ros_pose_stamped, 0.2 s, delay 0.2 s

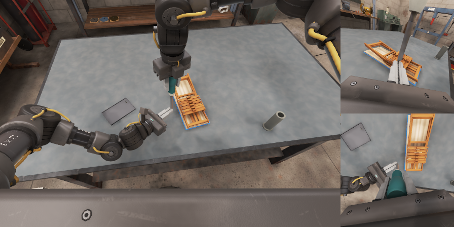R 511 -6 258, 2 0 -100, 50 -86 1, 34. L 506 3 94, 70 -69 -18, -70 -71 0, 2. Base. Head 0 58. Camera 119 0 691, 53 0 -85, 0 -100 0
right_pose: {position: {x: 0.5108, y: -0.0063, z: 0.2576}, orientation: {x: 0.965, y: 0.261, z: 0.008, w: 0.001}}
right_gripper: {position: 0.0344}
left_pose: {position: {x: 0.5061, y: 0.0026, z: 0.0938}, orientation: {x: 0.711, y: -0.292, z: 0.591, w: 0.245}}
left_gripper: {position: 0.0017}
base: {forward: 0.0000, left: 0.0000, turn_left: 0.000}
head: {pan: -0.002, tilt: 1.012}

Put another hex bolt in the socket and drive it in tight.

right_pose: {position: {x: 0.5106, y: -0.0063, z: 0.2585}, orientation: {x: 0.965, y: 0.261, z: 0.008, w: 0.001}}
right_gripper: {position: 0.0000}
left_pose: {position: {x: 0.5057, y: 0.0019, z: 0.0967}, orientation: {x: 0.711, y: -0.292, z: 0.591, w: 0.245}}
left_gripper: {position: 0.0000}
base: {forward: 0.0000, left: 0.0001, turn_left: 0.000}
